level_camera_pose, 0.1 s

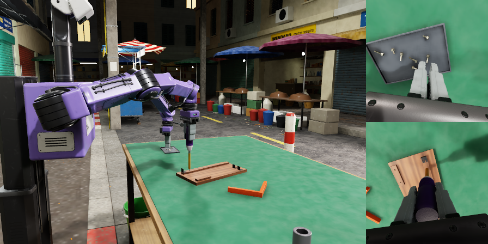R 29 260 1247, 0 100 0, -48 0 88, 32. L -95 403 1675, 0 100 0, -13 0 -99, 9. Base. Camera 1203, 0 15 99, 100 0 0
R507565562500600500452500588032 L476601669500600500487500401009 B500500500

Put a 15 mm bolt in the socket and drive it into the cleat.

R507565562500600500452500588022
